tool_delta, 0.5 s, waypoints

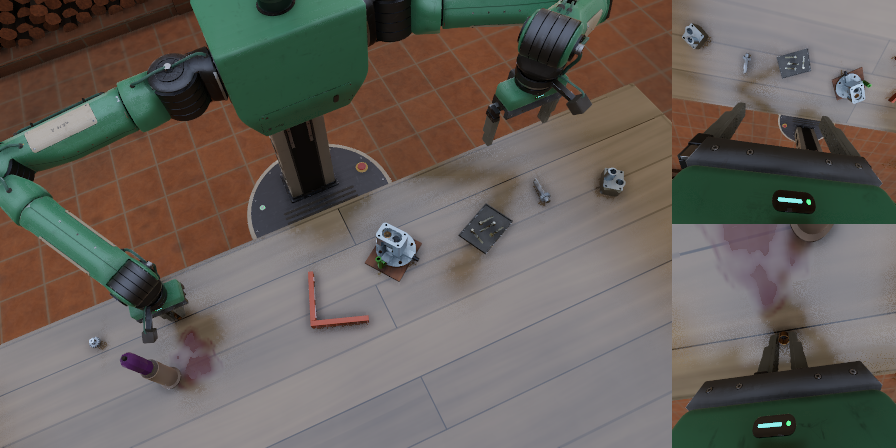R -474 1040 320, 0 100 0, -92 0 -38, 15. L 275 744 577, 0 100 0, -92 0 -39, 110. Camera 1062, -8 88 46, 100 9 0

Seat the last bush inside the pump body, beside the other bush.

R500498478500501499497 L500500500500500500500
